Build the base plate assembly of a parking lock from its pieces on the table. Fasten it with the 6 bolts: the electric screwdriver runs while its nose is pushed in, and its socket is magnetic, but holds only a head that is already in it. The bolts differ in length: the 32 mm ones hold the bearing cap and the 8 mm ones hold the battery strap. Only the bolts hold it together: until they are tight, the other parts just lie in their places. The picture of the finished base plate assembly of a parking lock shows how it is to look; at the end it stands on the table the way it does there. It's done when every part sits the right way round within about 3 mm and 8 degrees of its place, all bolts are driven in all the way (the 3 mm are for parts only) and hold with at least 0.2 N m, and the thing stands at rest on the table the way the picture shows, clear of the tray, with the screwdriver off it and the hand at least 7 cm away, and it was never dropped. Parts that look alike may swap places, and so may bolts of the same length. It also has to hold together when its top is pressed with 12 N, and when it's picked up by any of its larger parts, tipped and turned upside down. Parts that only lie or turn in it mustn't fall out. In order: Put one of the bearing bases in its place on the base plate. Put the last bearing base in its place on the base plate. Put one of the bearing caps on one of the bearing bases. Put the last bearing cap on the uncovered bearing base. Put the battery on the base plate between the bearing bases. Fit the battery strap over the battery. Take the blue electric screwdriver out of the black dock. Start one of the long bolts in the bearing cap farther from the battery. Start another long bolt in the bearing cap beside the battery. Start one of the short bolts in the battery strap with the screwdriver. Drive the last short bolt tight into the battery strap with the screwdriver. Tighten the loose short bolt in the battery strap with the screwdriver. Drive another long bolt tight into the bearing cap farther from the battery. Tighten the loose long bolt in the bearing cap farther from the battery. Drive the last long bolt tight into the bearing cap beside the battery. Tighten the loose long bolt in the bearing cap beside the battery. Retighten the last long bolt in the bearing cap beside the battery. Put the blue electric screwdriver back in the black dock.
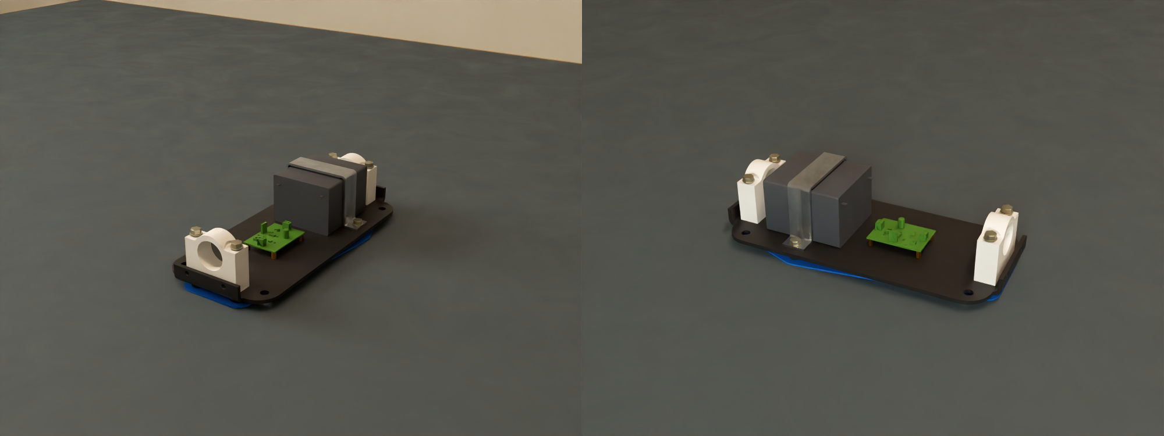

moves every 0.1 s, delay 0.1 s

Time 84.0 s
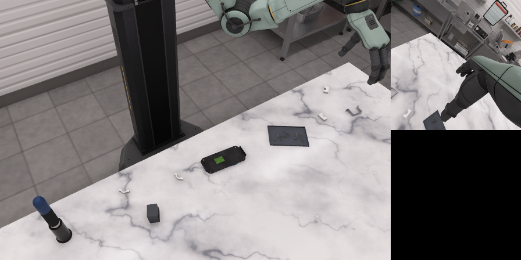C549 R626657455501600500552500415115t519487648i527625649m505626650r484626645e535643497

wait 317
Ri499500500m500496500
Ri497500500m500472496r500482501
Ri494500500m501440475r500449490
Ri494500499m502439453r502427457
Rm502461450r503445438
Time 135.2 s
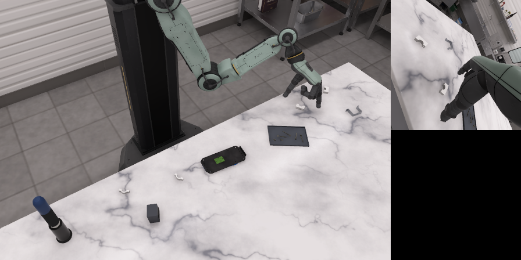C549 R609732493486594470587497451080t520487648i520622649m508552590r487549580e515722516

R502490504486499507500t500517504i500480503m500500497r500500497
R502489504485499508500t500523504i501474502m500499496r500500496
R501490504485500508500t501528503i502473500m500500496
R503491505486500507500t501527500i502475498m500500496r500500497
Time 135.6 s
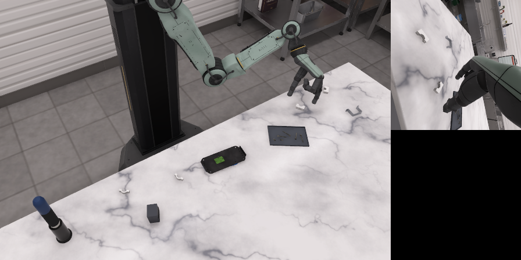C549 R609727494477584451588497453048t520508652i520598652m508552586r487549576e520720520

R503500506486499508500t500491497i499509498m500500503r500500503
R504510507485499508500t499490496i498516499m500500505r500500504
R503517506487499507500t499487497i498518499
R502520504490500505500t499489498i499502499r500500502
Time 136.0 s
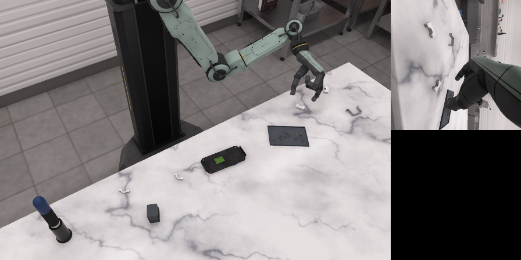C549 R611728496468568434589497454045t520511650i520599650m508552589r487549579e523717525

R501518502494500503500t500494500i500498500
R501513502t500499500
R500508501t500506500
Rt500505500
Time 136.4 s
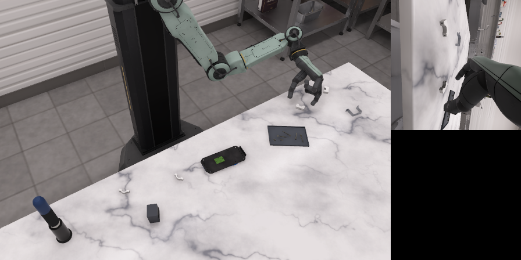C549 R611735496465562429589497454050t520506649i519599650m508552590r487548580e523717527

Rt500505500
Rt500505500i500499500
Ri500496500
Rt500505500
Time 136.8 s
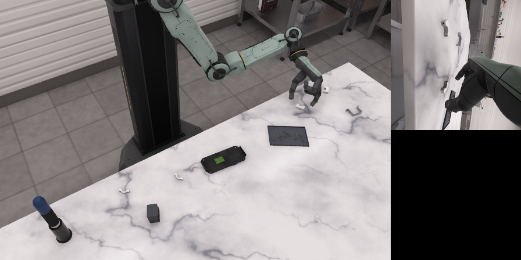C549 R611735496465562430589497454044t519512649i519598650m508552590r487548580e522718527

Rt500505500i500497500
Rt500506500i500494500m500500499r500500499
Rt501515498i502484498m500500497r500500497
Rt501521497i502478496m500500496r500500496
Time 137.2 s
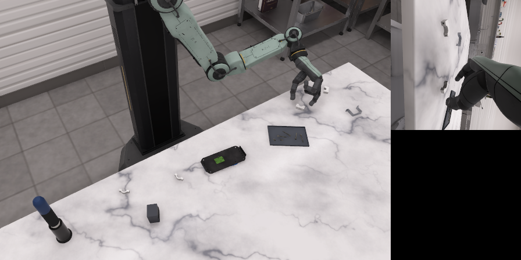C549 R611735496465562430589497454034t520518649i520592650m508552589r487549579e522718527

Rt500499500i500504500m500500501r500500501
hold
hold
Ri499504500
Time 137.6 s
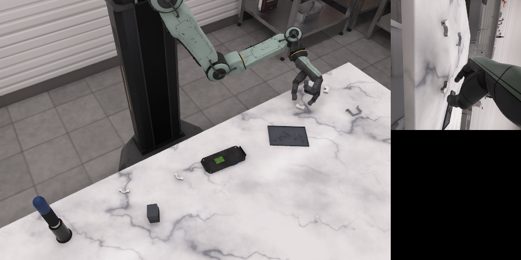C549 R611735496465562430589497454029t520523648i520591650m508552589r487548579e522718527

hold
Rt500501500
Rt500503500i500499500
Rt500508499i501493499m500500498r500500498
Rt501514498i502486498m500500496r500500496
Rt500498500i500500501m500500501r500500501
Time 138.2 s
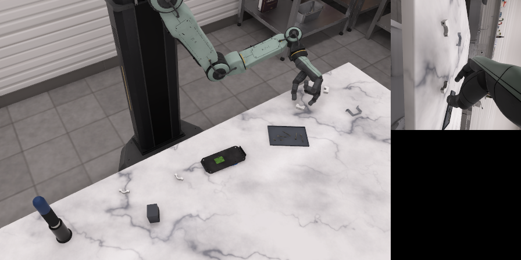C549 R611735496465562430589497454025t520525648i520588649m508552588r487549578e522718527

Ri499505501r500500502
hold
hold
hold
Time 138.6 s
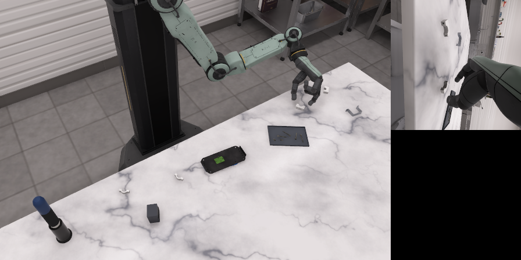C549 R611735496465562430589497454030t520522648i520590650m508552590r487549579e522718527

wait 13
R500502500
R500508500
R500513499
R500513499
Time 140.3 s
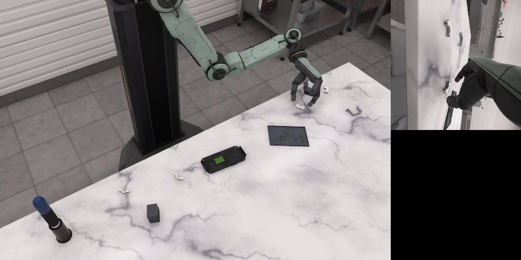C549 R611737496465562430589498454030t520522648i520590650m508552590r487549579e522718526

R500510500
R500507500
R500505500
hold
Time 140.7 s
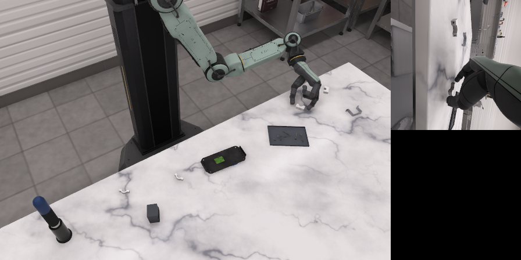C549 R611742496465562430589497454030t520522648i520590650m508552590r487549579e521718526

hold
Rt500502500i500499500
Rt500505500i500496500
Rt500509500i500492500
Rt501511500i501490500
Rt501510500i501489500
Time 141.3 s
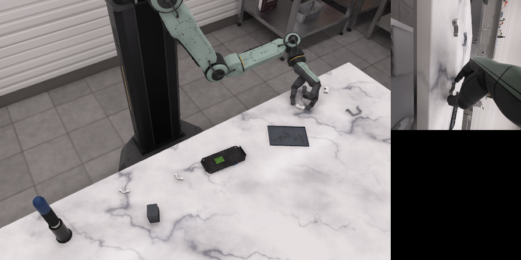C549 R611742496465562430589498454024t519526648i520587650m508552590r487549579e521718526

Rt501502500i500497500m500500499
Rt501504499i500495499m500500496r500500497
Rt501505498i501494498r500500496
Rt501509498i501492498m500500496
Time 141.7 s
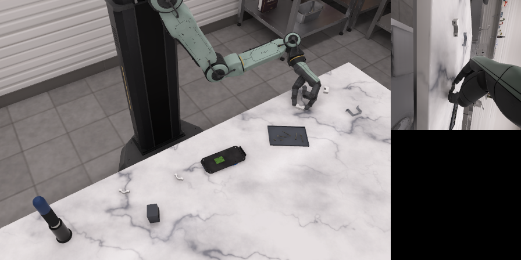C549 R611742496465562430589497454017t519531649i520581650m508552588r487549579e521718526

Rm500500496r500500497
Rm500500496r500500497
Rt501508499m500500496r500500497
Rm500500496r500501497
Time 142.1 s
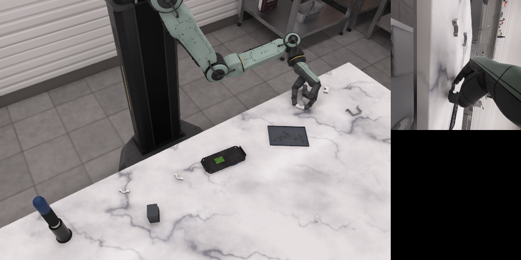C549 R611742496465562430589497454016t519531648i520580650m508553583r487549574e521718526

Rm500500496r500501497
Rm500500496r500501497
Rm500501497r500501497
hold
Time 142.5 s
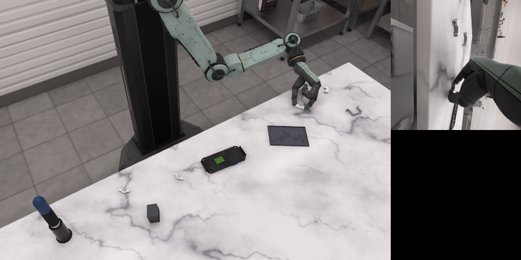C549 R611742496465562430589497454016t519531649i520580650m508553578r487550570e521718526

R499498499m500501499r500501498
R498492497r500501499
R494485494501501499500
R487476489505502495500
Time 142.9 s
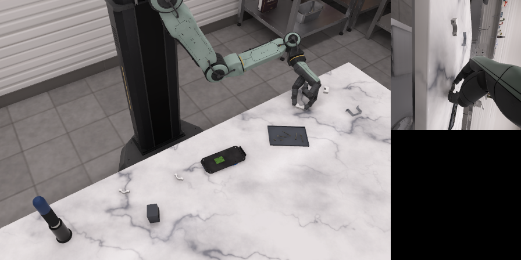C549 R611740496465562430589498454017t519531649i520580650m508554576r487551568e521718526

R480471483508503492500
R475474477510505490500
R472481474511506488500
R472487474511506488500
